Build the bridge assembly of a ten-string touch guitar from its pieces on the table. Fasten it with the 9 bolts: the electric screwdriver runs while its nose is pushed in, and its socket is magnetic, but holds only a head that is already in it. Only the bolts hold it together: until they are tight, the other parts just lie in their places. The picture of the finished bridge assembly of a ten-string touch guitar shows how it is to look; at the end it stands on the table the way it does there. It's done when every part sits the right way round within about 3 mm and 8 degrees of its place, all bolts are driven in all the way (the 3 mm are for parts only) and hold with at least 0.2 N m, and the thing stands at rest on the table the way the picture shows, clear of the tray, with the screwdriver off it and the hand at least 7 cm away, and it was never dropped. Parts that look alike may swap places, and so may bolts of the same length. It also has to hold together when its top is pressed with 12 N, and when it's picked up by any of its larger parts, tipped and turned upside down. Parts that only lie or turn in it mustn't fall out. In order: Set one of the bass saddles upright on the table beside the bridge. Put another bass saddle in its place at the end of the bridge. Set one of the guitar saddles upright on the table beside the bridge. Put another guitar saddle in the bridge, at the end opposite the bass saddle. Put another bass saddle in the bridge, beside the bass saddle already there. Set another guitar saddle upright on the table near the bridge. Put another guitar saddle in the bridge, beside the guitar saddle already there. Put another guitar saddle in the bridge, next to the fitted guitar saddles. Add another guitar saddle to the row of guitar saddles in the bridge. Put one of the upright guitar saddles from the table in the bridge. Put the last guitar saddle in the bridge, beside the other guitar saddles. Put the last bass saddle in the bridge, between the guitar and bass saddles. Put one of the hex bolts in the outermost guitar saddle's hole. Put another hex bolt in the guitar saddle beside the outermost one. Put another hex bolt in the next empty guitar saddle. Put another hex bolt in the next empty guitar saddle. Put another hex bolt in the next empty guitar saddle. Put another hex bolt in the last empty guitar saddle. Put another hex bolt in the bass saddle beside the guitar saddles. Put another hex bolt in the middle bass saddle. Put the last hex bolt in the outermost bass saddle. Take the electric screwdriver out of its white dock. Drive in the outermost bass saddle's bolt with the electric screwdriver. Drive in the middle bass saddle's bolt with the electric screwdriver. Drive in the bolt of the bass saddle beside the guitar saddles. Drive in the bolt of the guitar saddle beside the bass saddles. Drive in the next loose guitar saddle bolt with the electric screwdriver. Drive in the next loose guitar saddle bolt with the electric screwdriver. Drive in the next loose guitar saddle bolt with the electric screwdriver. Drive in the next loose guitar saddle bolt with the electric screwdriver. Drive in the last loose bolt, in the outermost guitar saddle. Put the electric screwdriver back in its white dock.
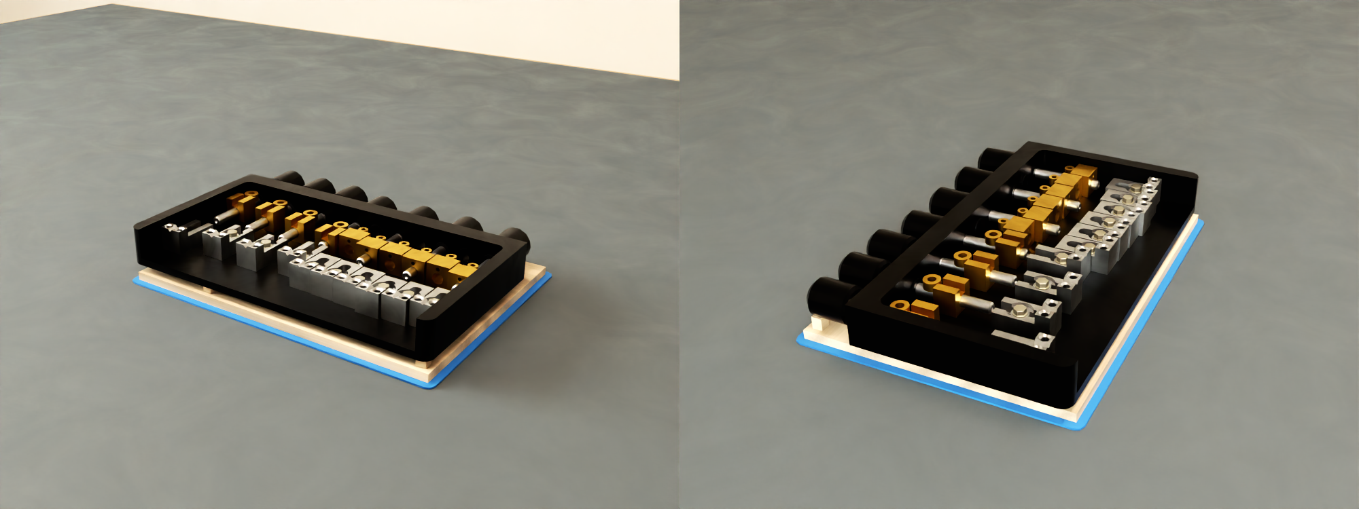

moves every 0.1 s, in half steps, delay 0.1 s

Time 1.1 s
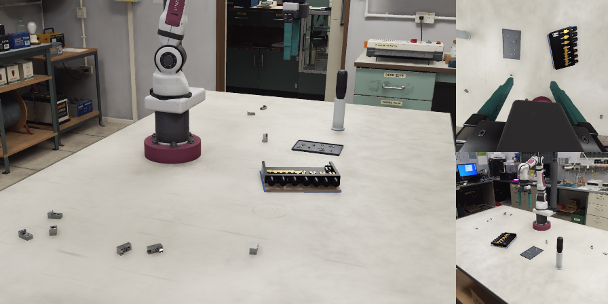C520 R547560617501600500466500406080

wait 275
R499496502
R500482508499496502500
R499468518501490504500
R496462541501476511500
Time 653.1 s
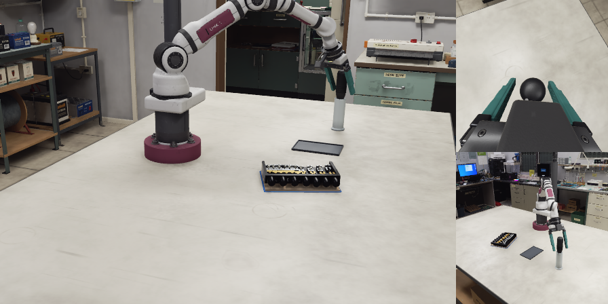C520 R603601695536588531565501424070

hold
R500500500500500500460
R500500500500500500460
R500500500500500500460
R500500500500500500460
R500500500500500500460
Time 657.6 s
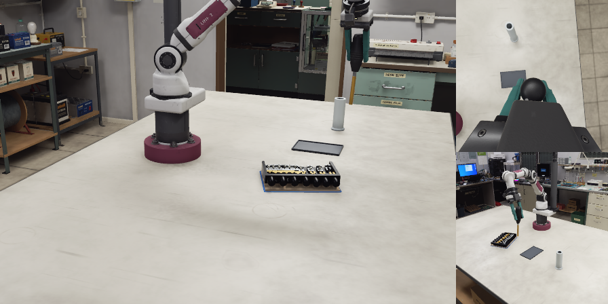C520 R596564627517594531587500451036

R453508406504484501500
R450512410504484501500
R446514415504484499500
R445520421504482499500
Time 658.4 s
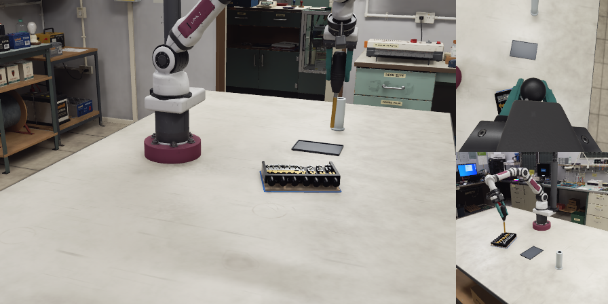C520 R574572590509591541596502474036

R467564463505490497500
R480562475502492499500
R489556486501496498500
R495544494
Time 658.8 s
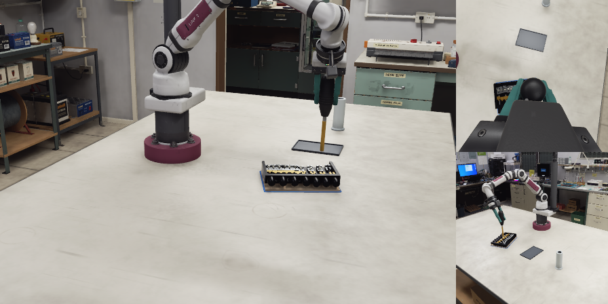C520 R566586582508588546598501482036

R499532498
R500518500
R500506500
hold
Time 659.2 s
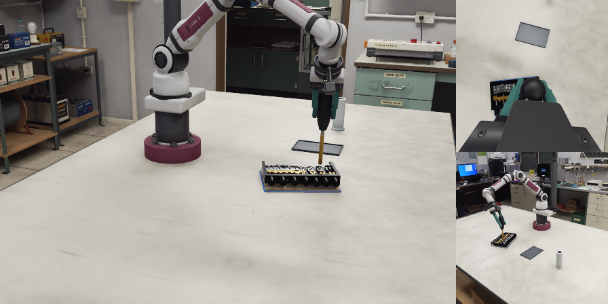C520 R566593581508588546598500482036

hold
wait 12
R500500500
R501504498
R499506498
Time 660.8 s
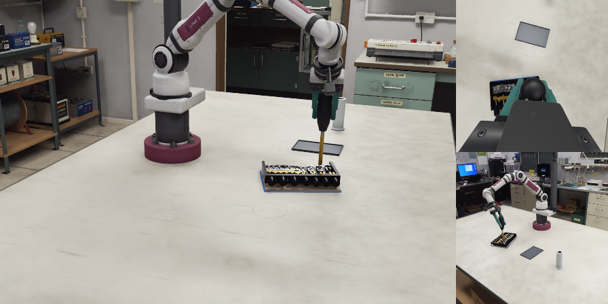C520 R566594581508588546598500482036

hold
R500500500
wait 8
R500502500
R500504500
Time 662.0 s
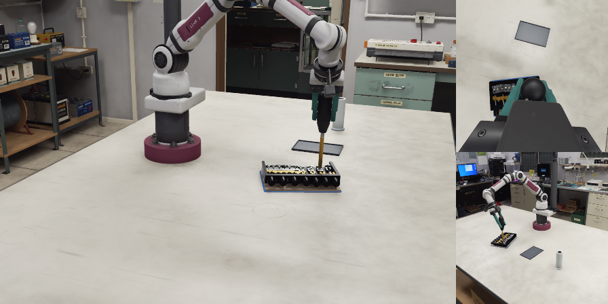C520 R566595581508588546598500482036

R500504500
R500504500
R500506500
R500508500
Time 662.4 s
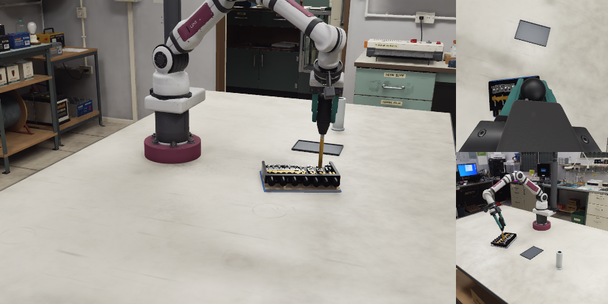C520 R566596581508588546598500482036

hold
hold
hold
hold
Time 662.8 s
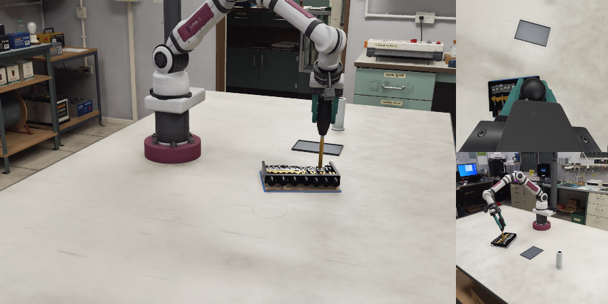C520 R566596581508588547598500482036

hold
hold
hold
hold
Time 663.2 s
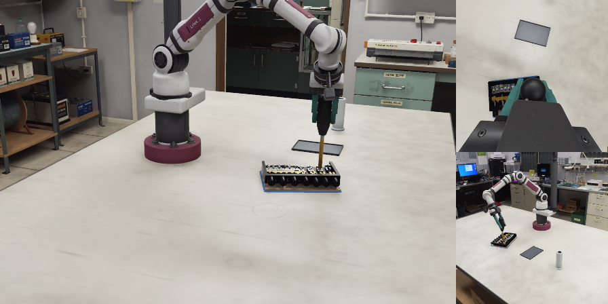C520 R566596581508588547598500482036

hold
hold
hold
hold
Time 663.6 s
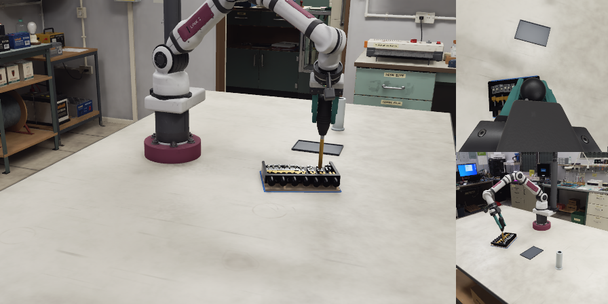C520 R566596581508588547598500482036

R500506500
hold
R498506499
R498508499
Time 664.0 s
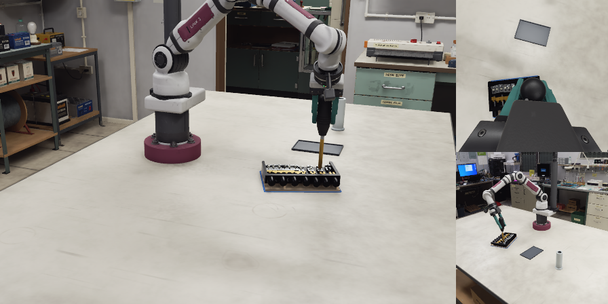C520 R566597581508588547598500482036

hold
hold
R500506500
R500508500
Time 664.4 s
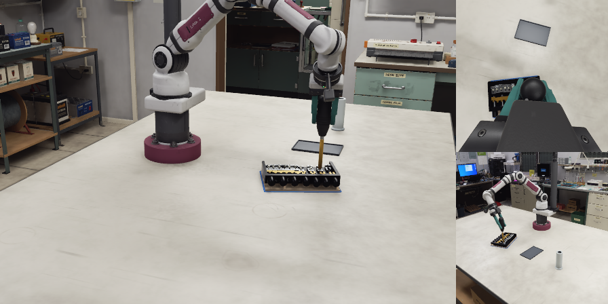C520 R566597581508588547598500482036

hold
hold
R500508500
hold
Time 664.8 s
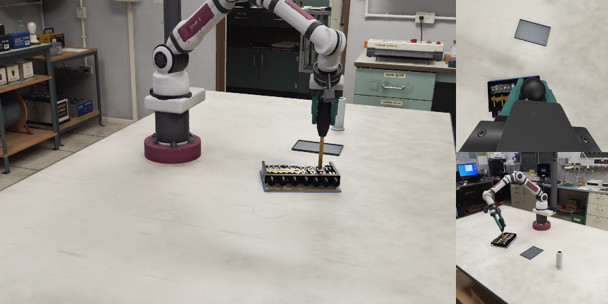C520 R566597581508588547598500482036

hold
hold
R500508500
hold
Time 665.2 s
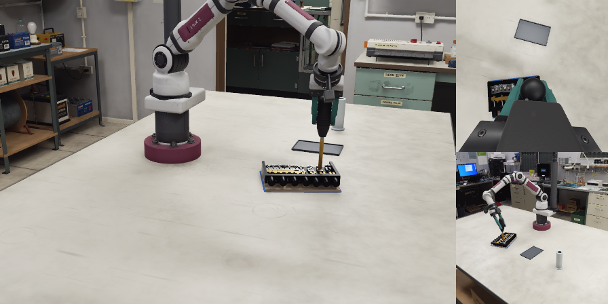C520 R566597581508588547598500482036

hold
hold
R498508499
hold
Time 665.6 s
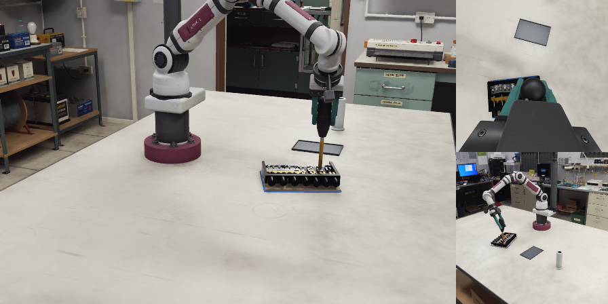C520 R566598581508588547598500482036

R500508500
hold
hold
hold
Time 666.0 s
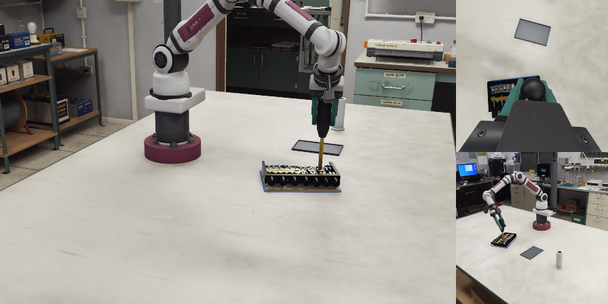C520 R566598581508588547598500482036

hold
R500508500
hold
hold
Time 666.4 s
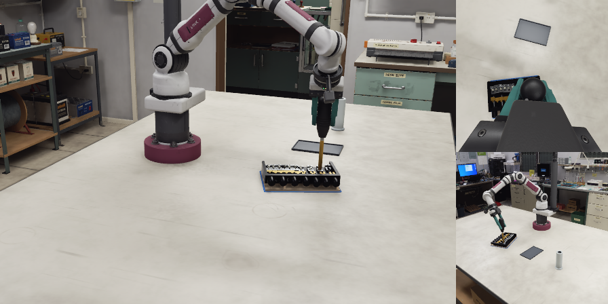C520 R566598581508588547598500482036

hold
hold
R498508499
hold
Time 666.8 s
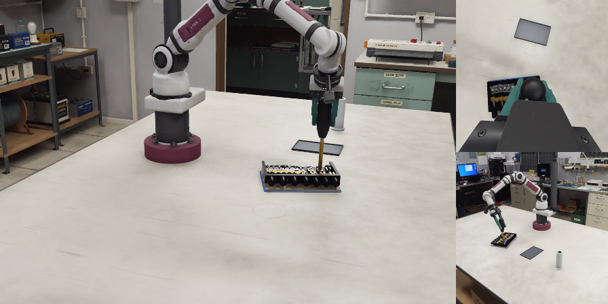C520 R566598581508588547598500482036

hold
R500508500
hold
hold
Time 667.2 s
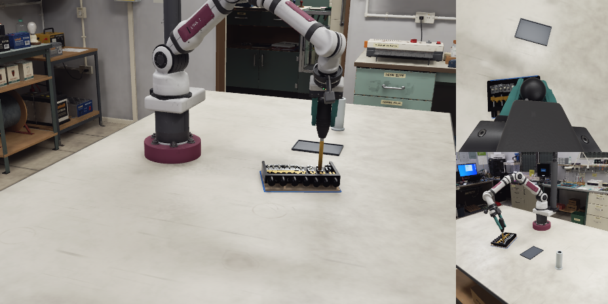C520 R566598581508588547599500483036

hold
hold
hold
hold
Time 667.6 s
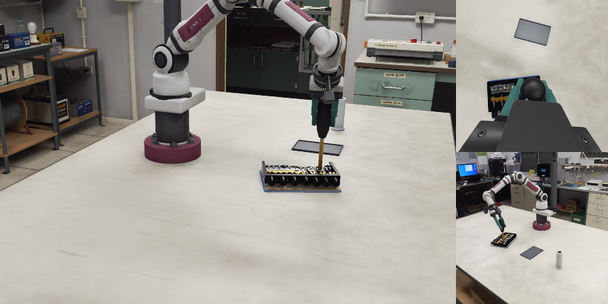C520 R566598581508588547598500482036

hold
hold
hold
hold
hold
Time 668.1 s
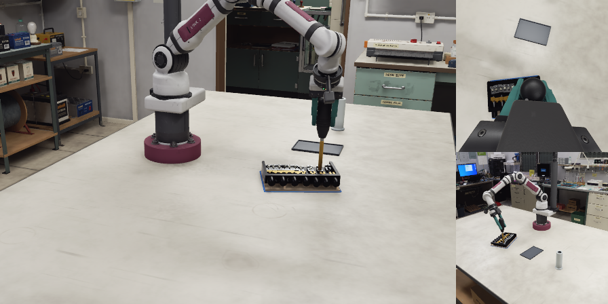C520 R566598581508588547598500482036

hold
hold
hold
hold
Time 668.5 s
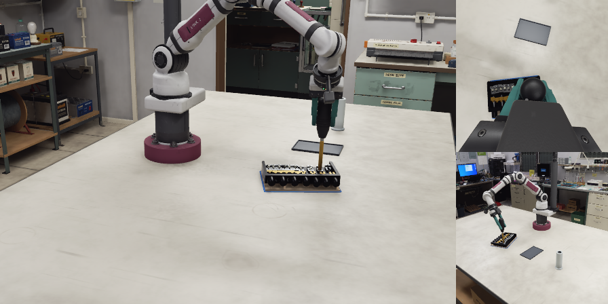C520 R566598581508588547598500482036

hold
hold
hold
hold
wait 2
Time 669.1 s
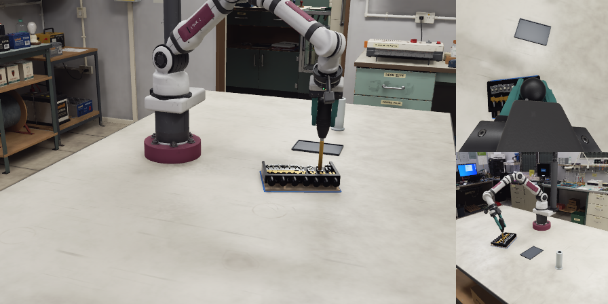C520 R566598581508588547598500482036

hold
hold
hold
hold
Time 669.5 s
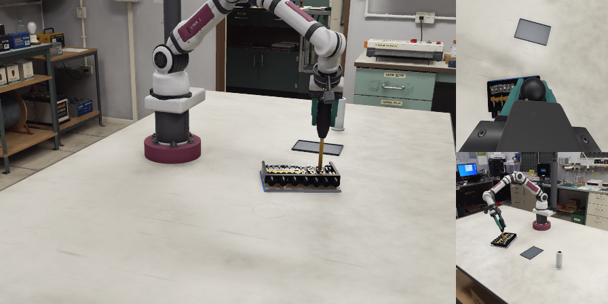C520 R566598581508588547598500482036

hold
hold
hold
hold
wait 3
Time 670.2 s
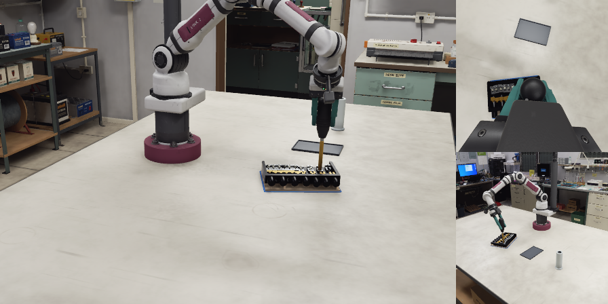C520 R566598581508588547598500482036

hold
hold
hold
hold
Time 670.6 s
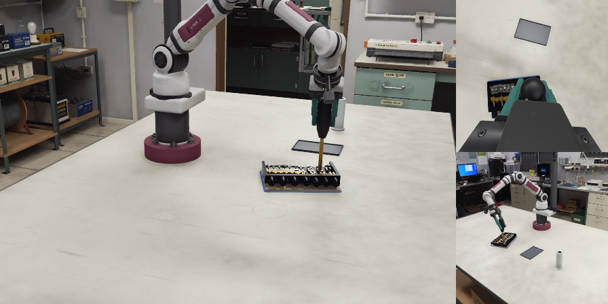C520 R566598581508588547598500482036

hold
hold
hold
hold
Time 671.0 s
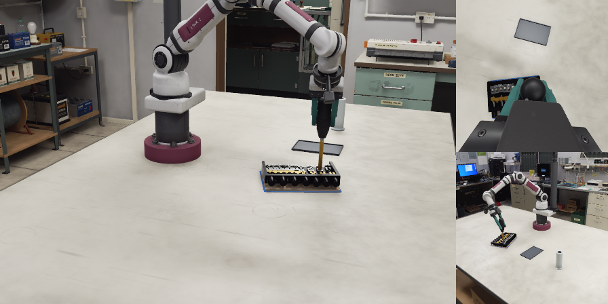C520 R566598581508588547598500482036

hold
hold
hold
hold
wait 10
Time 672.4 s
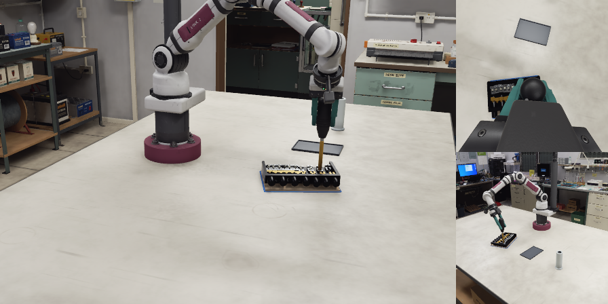C520 R566598581508588547598500482036

hold
hold
hold
hold
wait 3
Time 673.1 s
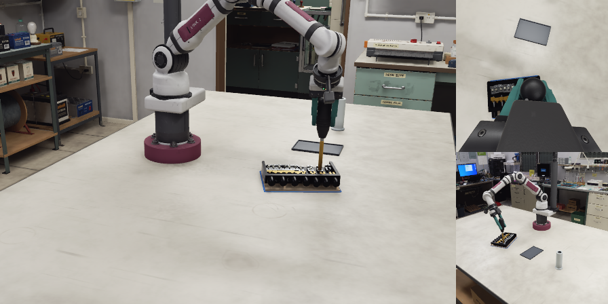C520 R566598581508588547598500482036

R500502500
R500492500
R500484500500500500500
R500482500
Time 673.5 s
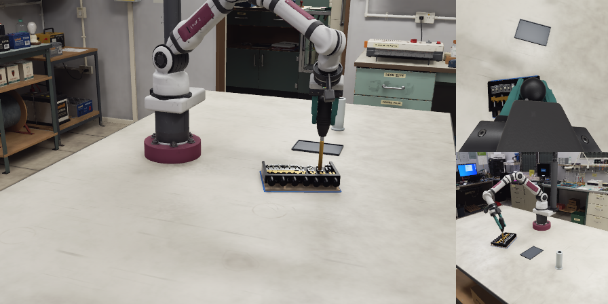C520 R566597581508588547598500483036

R498480499
R490490499
R482498499
R477498499
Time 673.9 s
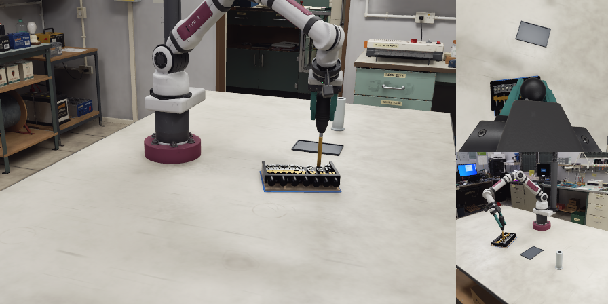C520 R564595581508588547598500482036

R477498499
R479498500
R485498500
hold
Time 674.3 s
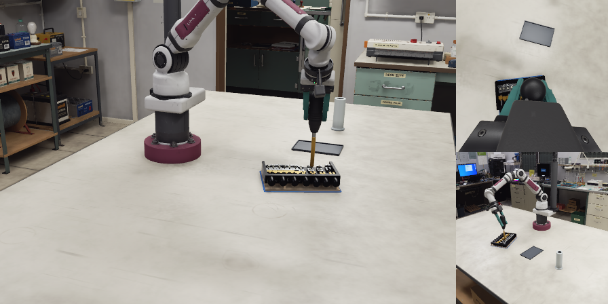C520 R560595581508588547598500482036

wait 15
R501498498
hold
hold
hold
hold
hold
hold
hold
hold
hold
hold
R500502500
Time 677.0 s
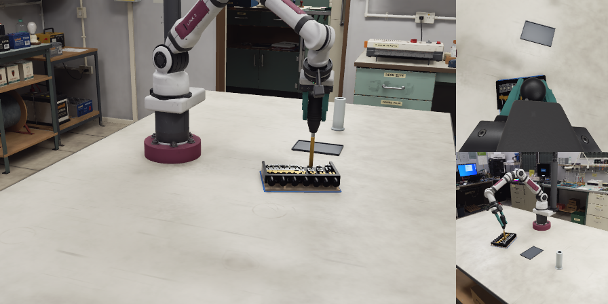C520 R559595581508588547598500482036

R500504500
R500506500
R500506500
R498506499
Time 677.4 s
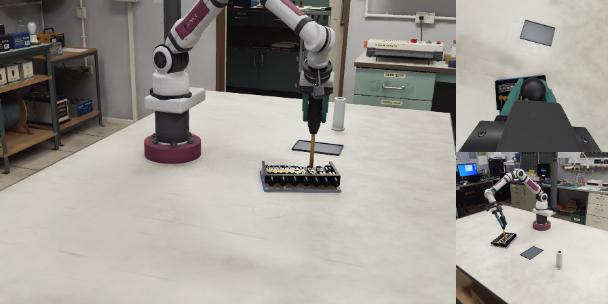C520 R560596581508588546598500482036

hold
R501504498
R500504500
hold
